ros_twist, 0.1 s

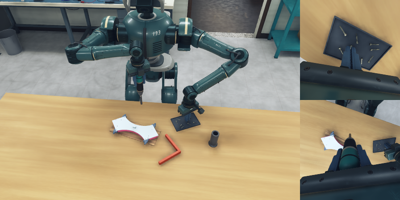R 331 -11 264, -1 0 -100, -48 87 0, 36. L 348 254 15, 0 0 -100, 61 -79 0, 2. Base. Camera 1281 193 1123, -69 -11 -72, -12 99 -4

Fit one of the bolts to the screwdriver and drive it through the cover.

right_twist: {linear: {x: 0.000, y: 0.000, z: 0.000}, angular: {x: 0.00, y: 0.00, z: 0.00}}
right_gripper: {position: 0.026}
left_twist: {linear: {x: 0.000, y: 0.000, z: 0.000}, angular: {x: 0.00, y: 0.00, z: 0.00}}
left_gripper: {position: 0.000}
cmd_vel: {linear: {x: 0.000, y: 0.000}, angular: {z: 0.00}}
